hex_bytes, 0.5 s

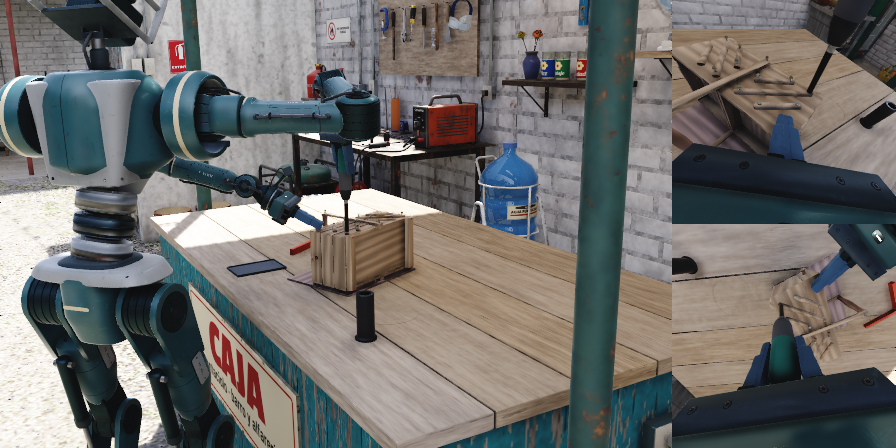R 14 279 1692, 14 99 9, -57 1 83, 32. L -62 431 1747, 86 47 -19, -22 1 -98, 0. Base. Camera 599, -1 24 97, 100 3 0

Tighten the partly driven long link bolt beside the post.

7B7804681800800800FFF800800800800800800FFF800800800
